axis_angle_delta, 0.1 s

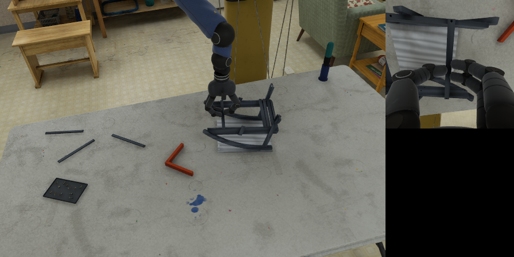R 830 -476 128, 1 -1 -100, -25 -97 0, 5, tips 0 -17 159, 15 11 160, -15 11 160. Base. Camera 1898 -788 1038, -74 12 -66, 23 97 -7

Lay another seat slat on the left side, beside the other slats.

position: 0.0 0.0 -0.1; rotation: -0.35 -0.40 -0.85 0.1; gripper: 0.0; thumb: 0.0 0.5 -0.2; index: 0.0 -0.3 -0.2; middle: 0.0 -0.5 -0.2
base: 0.0 0.0 0.0
